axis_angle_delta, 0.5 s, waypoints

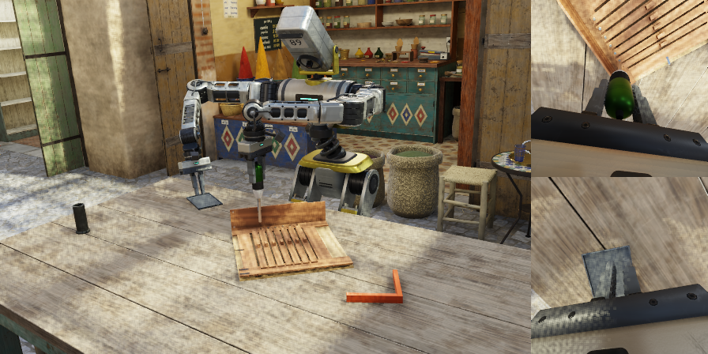R 435 -285 61, 12 24 -96, 91 -42 0, 12. L 529 68 194, 1 0 -100, 100 0 1, 35. Base. Camera 1705 1019 677, -75 -59 -30, -60 80 -6

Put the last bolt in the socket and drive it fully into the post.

right position: -5.1 -10.6 -2.6; rotation: -0.76 0.43 -0.49 18.8; gripper: 1.5
left position: 0.0 0.0 0.0; gripper: 2.6
base: 0.0 0.0 0.0
